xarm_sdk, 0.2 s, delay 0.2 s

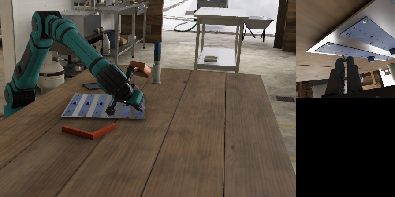R 699 -660 33, 45 62 -64, -81 59 1, 6. Base. Camera 667 -2103 502, 4 96 -29, 100 -3 3
arm.set_servo_cartesian([698.6, -660.0, 33.3, 179.5, 50.1, -126.6])
arm.set_gripper_position(45)
base.move(0.0, 0.0, 0.0)

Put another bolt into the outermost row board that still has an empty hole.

arm.set_servo_cartesian([696.2, -661.8, 28.4, 179.5, 50.1, -126.6])
arm.set_gripper_position(2)
base.move(0.0, 0.2, 0.0)
